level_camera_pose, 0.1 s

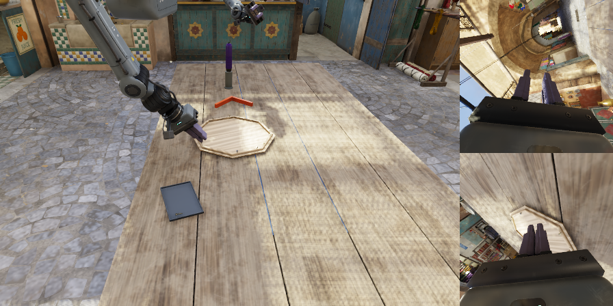R -91 497 882, 59 77 26, -81 58 12, 6. L 118 184 1422, 4 -21 -98, 60 79 -14, 27. Base. Camera 595, 0 54 84, 100 -1 0
R477624470559577526419558512006 L530546606504479402560579486027 B500500500

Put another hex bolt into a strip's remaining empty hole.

R476624476555579527417550525000
